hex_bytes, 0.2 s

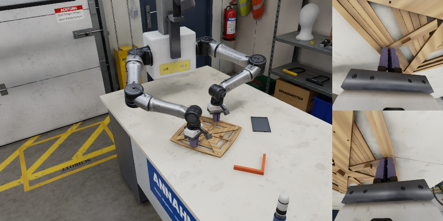R 89 866 1127, 0 100 0, -64 0 -77, 5. L 238 867 1352, 0 100 0, -98 0 -20, 5. Base. Camera 896, -3 51 86, 100 6 0

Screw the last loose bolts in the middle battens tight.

7F880A8008027F2801EED8018008008007F0D70EF7800800800
